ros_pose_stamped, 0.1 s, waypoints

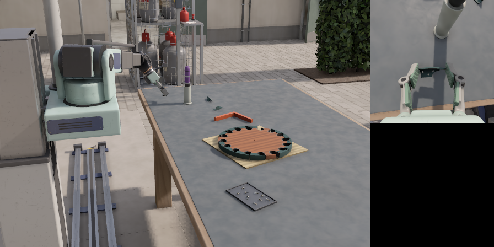R 453 769 61, 57 -13 -81, -1 -99 15, 56. Base. Camera 83 -1375 728, 21 91 -37, 97 -22 -1
pose: {position: {x: 0.4531, y: 0.7690, z: 0.0610}, orientation: {x: 0.951, y: 0.015, z: 0.300, w: 0.072}}
gripper: {position: 0.0561}
base: {forward: 0.0000, left: 0.0000, turn_left: 0.000}

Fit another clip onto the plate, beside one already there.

pose: {position: {x: 0.4763, y: 0.7095, z: 0.0753}, orientation: {x: 0.941, y: 0.140, z: 0.265, w: 0.155}}
gripper: {position: 0.0523}
base: {forward: 0.0000, left: -0.0005, turn_left: 0.000}
